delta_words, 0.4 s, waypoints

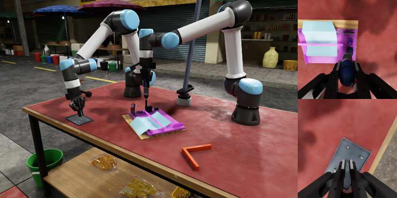R -387 431 1079, 17 98 -4, -23 0 -97, 9. L -15 279 1148, 0 100 -1, -41 1 91, 29. Camera 482, 0 31 95, 100 0 0

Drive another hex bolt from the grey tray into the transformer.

R right 4 down 22 near 1 ccw 1 open 1 L right 1 down 3 tipaway 0 close 29
